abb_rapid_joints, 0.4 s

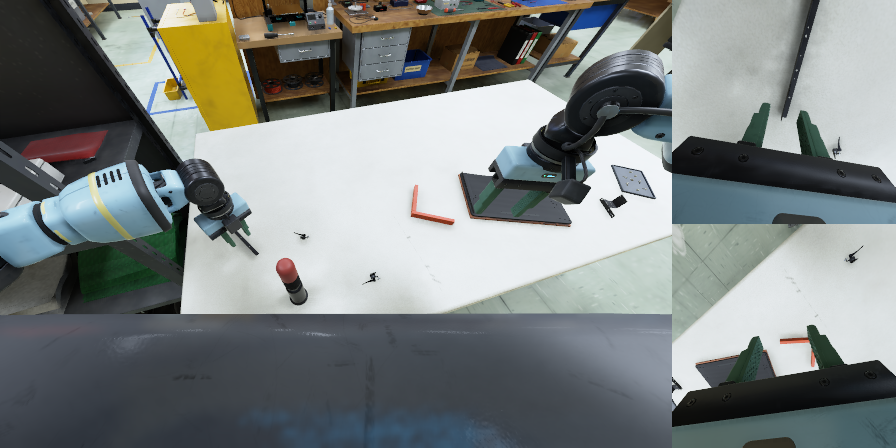R joints 141 62 -120 119 -79 81 -122, 418 -311 1021, 0 0 -100, 10 99 0, 60. L joints 87 50 -86 102 72 -80 100, 470 265 829, 0 0 -100, 73 -68 0, 37. Torso joints 454. Base. Head 0 56. Camera 155 0 1358, 56 0 -83, 0 -100 0
T_ROB_R: MoveAbsJ [141.5,62.2,-120.2,118.9,-79.0,81.2,-121.9], vmax, fine, tool0;
T_ROB_R: g_MoveTo 59.7;
T_ROB_L: MoveAbsJ [87.2,50.1,-85.5,102.0,72.4,-80.0,99.8], vmax, fine, tool0;
T_ROB_L: g_MoveTo 36.9;
Set_torso [454.5];
Set_base [0.0,0.0,0.0];
Set_head [-0.1,56.0];

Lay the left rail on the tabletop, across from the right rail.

T_ROB_L: MoveAbsJ [85.5,48.8,-87.5,100.2,70.6,-76.5,100.2], vmax, fine, tool0;
T_ROB_L: g_MoveTo 26.9;
